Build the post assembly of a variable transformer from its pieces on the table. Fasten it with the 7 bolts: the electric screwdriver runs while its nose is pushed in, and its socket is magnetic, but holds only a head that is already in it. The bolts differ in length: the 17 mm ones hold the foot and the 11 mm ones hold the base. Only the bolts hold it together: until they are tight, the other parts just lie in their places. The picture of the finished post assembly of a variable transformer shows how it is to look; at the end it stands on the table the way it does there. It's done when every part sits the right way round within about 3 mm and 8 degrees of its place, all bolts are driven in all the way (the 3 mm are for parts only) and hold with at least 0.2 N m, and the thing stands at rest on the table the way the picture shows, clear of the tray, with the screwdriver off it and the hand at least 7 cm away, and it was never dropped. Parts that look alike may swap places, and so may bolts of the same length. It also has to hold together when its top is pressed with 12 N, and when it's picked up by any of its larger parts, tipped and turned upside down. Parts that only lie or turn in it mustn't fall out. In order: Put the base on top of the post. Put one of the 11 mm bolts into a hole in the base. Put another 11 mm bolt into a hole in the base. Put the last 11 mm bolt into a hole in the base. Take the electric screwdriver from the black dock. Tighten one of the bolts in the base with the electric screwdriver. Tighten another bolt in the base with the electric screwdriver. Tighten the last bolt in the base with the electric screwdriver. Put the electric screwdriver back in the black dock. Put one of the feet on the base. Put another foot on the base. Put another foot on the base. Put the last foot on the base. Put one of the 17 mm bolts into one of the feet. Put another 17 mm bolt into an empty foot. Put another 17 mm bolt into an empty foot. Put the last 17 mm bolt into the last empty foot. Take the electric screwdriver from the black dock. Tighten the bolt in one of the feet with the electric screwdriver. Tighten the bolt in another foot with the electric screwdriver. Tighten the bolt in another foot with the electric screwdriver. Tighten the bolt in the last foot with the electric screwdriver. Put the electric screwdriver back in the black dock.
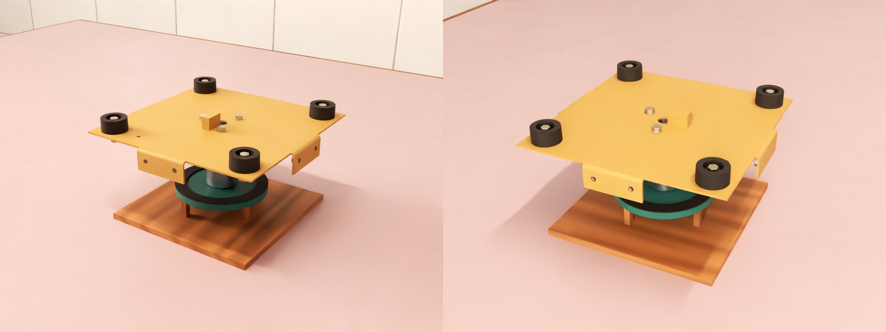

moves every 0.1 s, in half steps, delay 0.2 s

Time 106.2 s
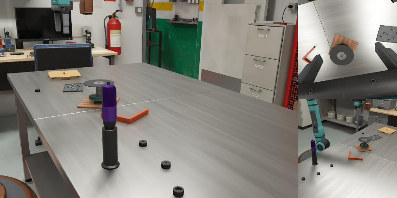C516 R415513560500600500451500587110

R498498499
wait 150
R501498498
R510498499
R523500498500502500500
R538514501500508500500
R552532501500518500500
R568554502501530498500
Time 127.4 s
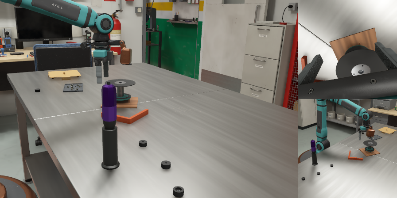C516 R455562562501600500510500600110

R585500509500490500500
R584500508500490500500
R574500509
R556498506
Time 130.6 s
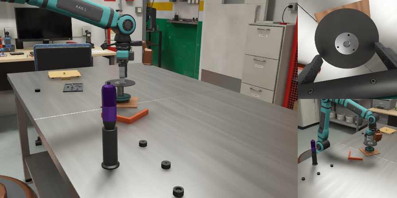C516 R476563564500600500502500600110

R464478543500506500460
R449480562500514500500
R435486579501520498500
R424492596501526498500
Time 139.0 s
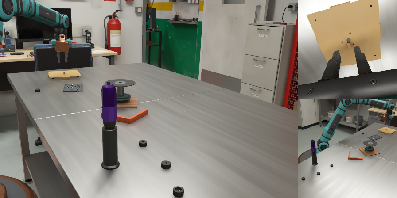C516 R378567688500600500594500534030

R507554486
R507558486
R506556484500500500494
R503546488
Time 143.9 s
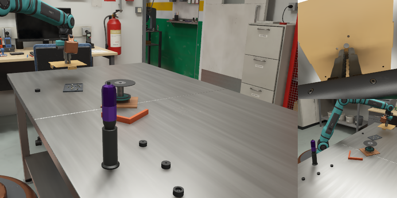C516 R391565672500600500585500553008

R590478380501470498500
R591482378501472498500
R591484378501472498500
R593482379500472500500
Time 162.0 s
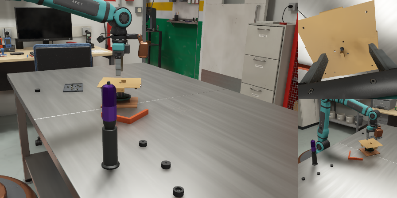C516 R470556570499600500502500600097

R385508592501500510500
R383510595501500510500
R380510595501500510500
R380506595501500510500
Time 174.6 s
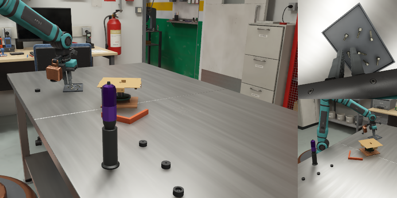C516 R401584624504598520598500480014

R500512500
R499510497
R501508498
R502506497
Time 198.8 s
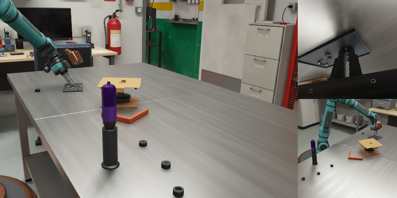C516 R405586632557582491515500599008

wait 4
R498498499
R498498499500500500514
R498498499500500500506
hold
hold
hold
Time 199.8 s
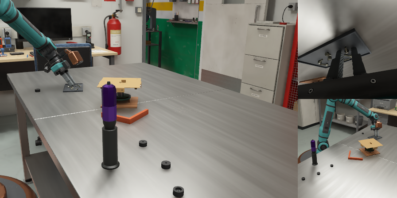C516 R405586632557582491515500599014

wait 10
R501490498
R501480498
R499466497500498500500
R501456496501494498500
R500454493501488498500
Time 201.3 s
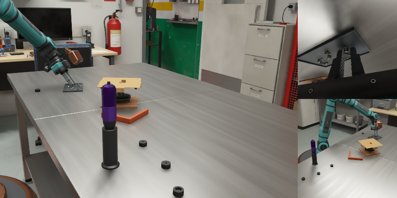C516 R405585632557582491515500599014

R501458491501480498500
R503466488499470497500
R503474485499460497500
R501484484499454497500
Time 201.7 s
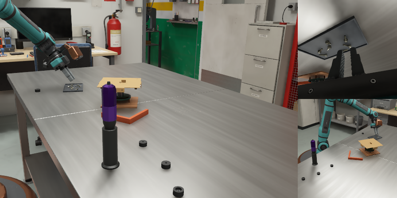C516 R405579631558582495509500600014

R501488484501450498500
R501492484502448497500
R503494485502446497500
R500496486502446497500
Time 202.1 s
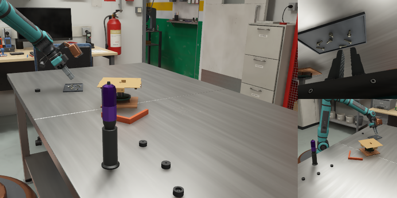C516 R406577629558581508485500599014

R500496486502446497500
R500496486502446497500
R501496484502446497500
R500496486504446498500
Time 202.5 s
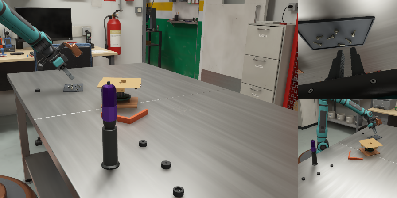C516 R406576628555580525458500591014

R501496484504446498500
R500494486504446498500
R500494486504446498500
R500494486504448498500
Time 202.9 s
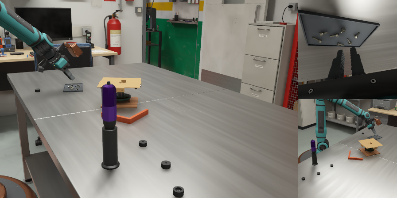C516 R406576626546579540434500575014

R500494486503448499500
R500496486503450499500
R500496486504452498500
R502496487504454498500
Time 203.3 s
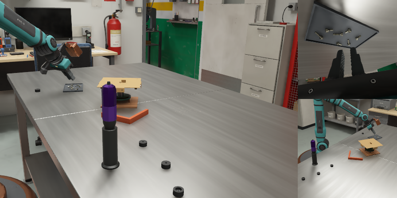C516 R406576624534578552416500555014

R500496486504454498500
R500496486504452498500
R499496487503450499500
R499494487504448501500
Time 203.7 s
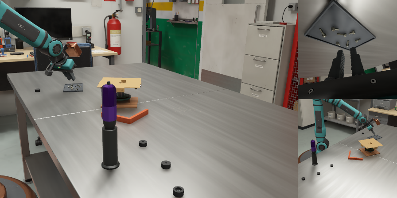C516 R407576622521577560406500533014

R499494487504446501500
R498494484506446499500
R498494484506446499500
R498496484504446501500
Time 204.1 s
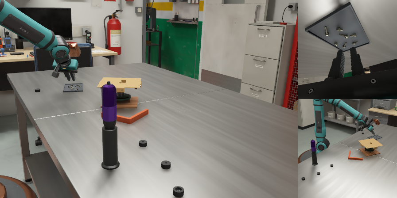C516 R407576620504576564400500507014

R498498484506446502500
R500502483511448502500
R500508483520456506500
R501516484529464510500
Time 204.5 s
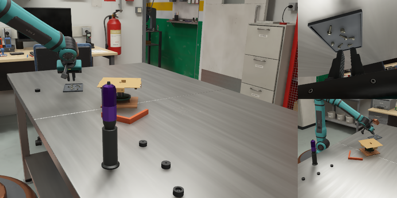C516 R407576617486575565402500479014

R502520487533476512500
R502520489533484512500
R501522491527492511500
R500524493
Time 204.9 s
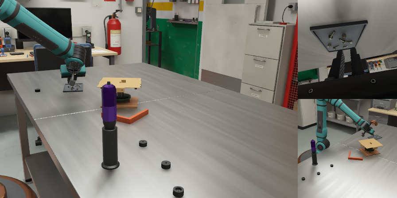C516 R407578615470564570408500461014

R501520496509498504500
hold
hold
hold
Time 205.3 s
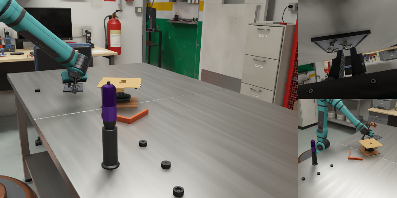C516 R407582614466556575409500459014

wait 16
R498500499
R498504499
R498510499
R498512499
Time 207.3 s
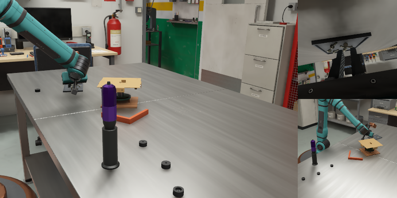C516 R407583614466556575409500459014

R498512499
R499510497
R499506497
R499506497
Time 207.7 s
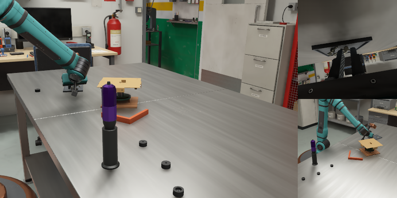C516 R407585614466556575409500459014

hold
hold
R498498499
hold
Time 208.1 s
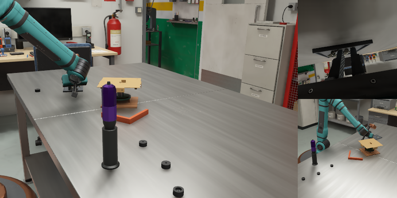C516 R407586614466556575409500459014

hold
hold
hold
hold
hold
R499498497500500500486
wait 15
R500494500
R500484500
R500472500
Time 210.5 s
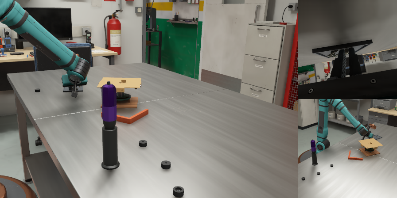C516 R407586614466556575409500459008

R499460497498500499500
R501454496492500497500
R504452493484500492500
R508454491475498488500
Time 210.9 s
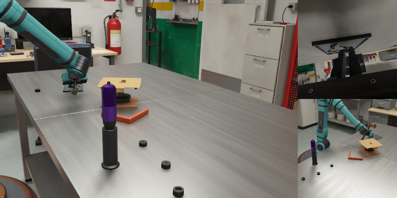C516 R407582614466557575409500459008

R515450488465498484500
R524446482459498482500
R534446475456500480500
R549448463454500479500
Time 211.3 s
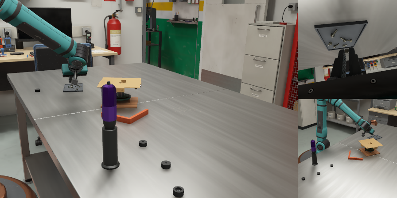C516 R409575613469568567409500458008

R564452451453500476500
R577456439452498475500
R591462429452498475500
R598464422451498477500
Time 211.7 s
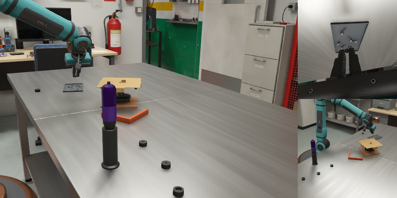C516 R416568608477584549409500457008

R603466418451498477500
R603466418451498477500
R605466416451498477500
R605466416451498477500
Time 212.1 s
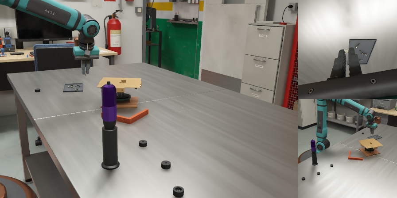C516 R430563597487596526410500456008

R606466414452498475500
R605468416452498475500
R601468421453498476500
R592474427457498478500
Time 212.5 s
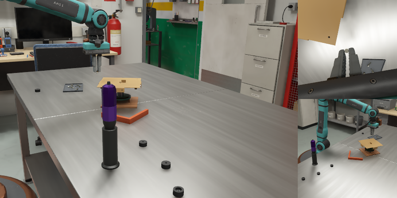C516 R446558585499600501411500455008

R584484436462498482500
R571500444468498483500
R558520453475498488500
R543536464482498491500
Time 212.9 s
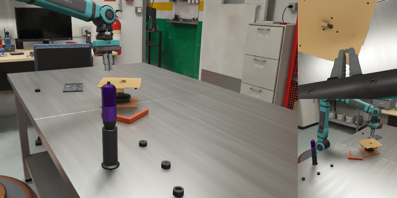C516 R461554574511597480411500455008

R528542476
R514536486
R506524492
R501512496
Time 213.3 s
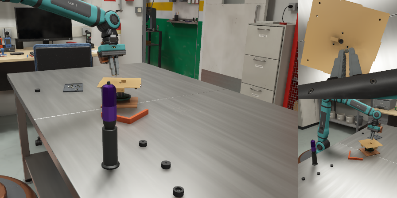C516 R468559569515594471411500454008

hold
hold
hold
hold
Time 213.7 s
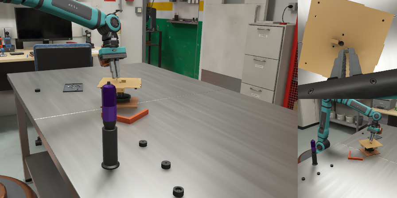C516 R468562568516594471411501454008

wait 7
R499500497
R498506496
hold
R497504498
hold
hold
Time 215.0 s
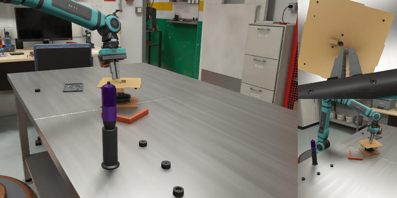C516 R468563568516594471411500454008

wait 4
R498500499
hold
R497502498
hold
R499502497
R499502497
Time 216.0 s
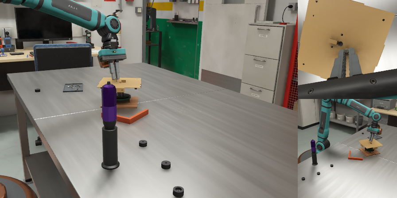C516 R468563568516594471411500454008

hold
R498502499
hold
hold
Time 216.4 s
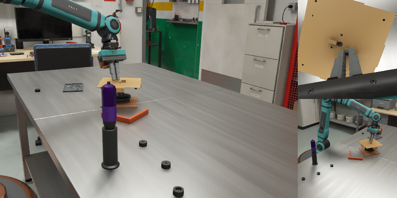C516 R468564568516594471411500454008

hold
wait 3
R498496499500500500515
R498496499500500500505
hold
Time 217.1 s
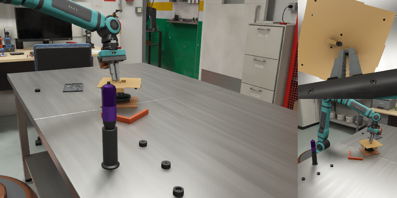C516 R468564568516594471411500454008

hold
hold
hold
hold
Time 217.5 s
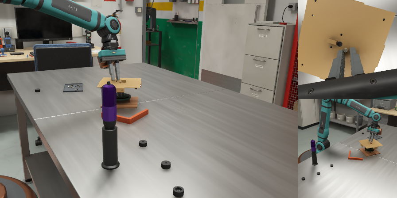C516 R468564568516594471411500454013

hold
hold
hold
hold
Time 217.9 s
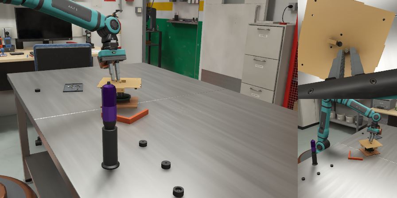C516 R468564568516594471411500454013

hold
hold
hold
hold
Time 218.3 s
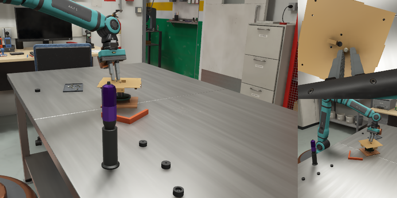C516 R468564568516594471411500454013

hold
hold
hold
hold
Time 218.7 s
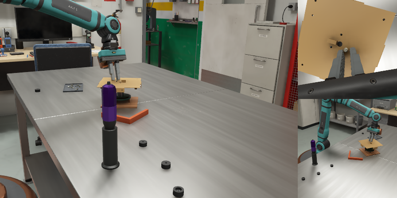C516 R468564568516594471411500454013

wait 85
R498492499
R498482499
R497468501
R494458501
R483454510
R467456524502500501500
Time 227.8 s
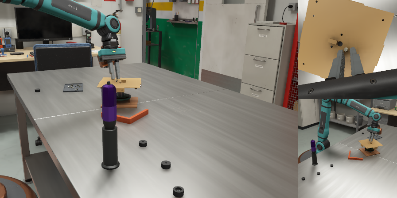C516 R467562568516594471411500454013

R445464542502500501540
R424478560503500502540
R408492573505500503540
R397504582507500504540
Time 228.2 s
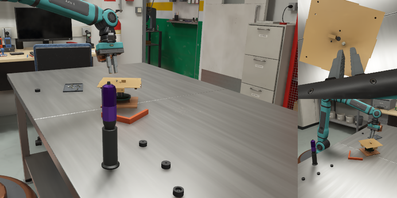C516 R464556571515594471411500454013

R393510587507500504540
R389514589507500504540
R390514588507500504540
R390514588509500504540
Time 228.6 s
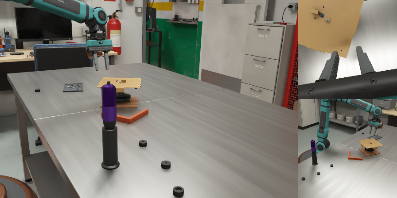C516 R450556583514595473411500454047

R391514586509500504523
R392514589
R395514588507500504500
R400514584507500504500
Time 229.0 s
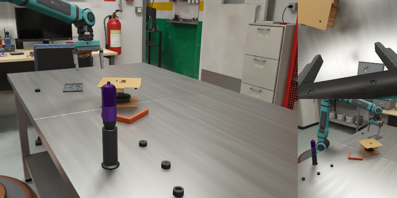C516 R433558596513596477411501454110

R409518574507500504500
R422522563507502504500
R438530550
R450542539
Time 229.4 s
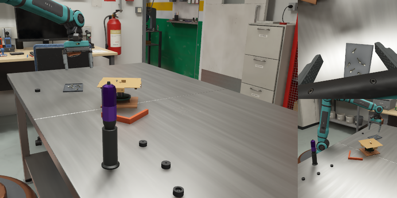C516 R418560609511597479411500454110

R464546529503500502500
R476544518
R488532511
hold
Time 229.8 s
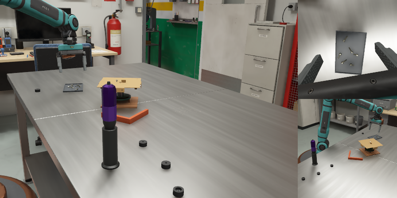C516 R409566616510598481411500454110

hold
hold
hold
hold
